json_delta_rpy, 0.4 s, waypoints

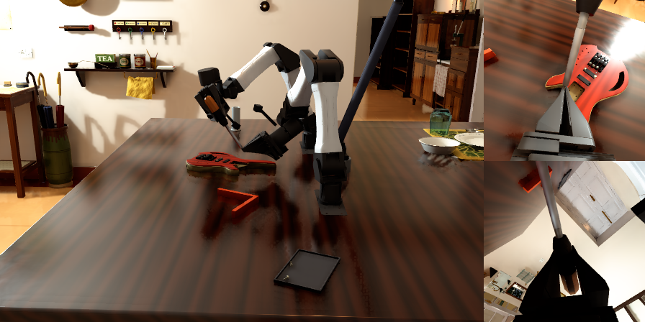R 391 52 949, -14 99 -6, -83 -8 55, 27. L 310 37 843, 78 15 -60, 16 -99 -4, 2. Camera 263 1599 1262, 4 -96 -28, -100 -4 1

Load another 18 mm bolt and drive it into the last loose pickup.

{"right": {"position": {"x": 1.1, "y": 0.5, "z": 1.4}, "grip": 0.23}, "left": {"position": {"x": 0.9, "y": 0.2, "z": 1.4}, "rotation": {"roll": 0.0, "pitch": -0.4, "yaw": 0.1}, "grip": 0.00}}
